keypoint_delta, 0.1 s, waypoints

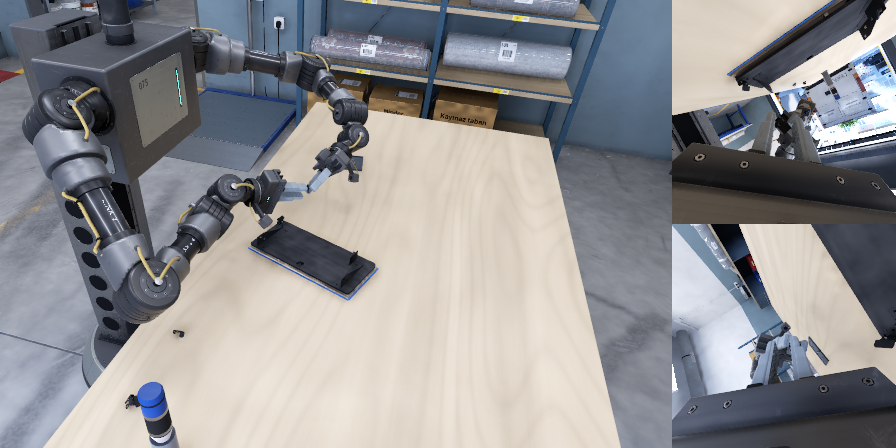R -54 674 1061, 80 27 54, -36 93 7, 18. L -26 693 1115, -53 35 -77, 46 -64 -62, 24. Base. Camera 1575, 3 59 81, 100 -6 0

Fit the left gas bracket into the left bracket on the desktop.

R500500499499500501500500501 L503505487493499506511465474 B500500500
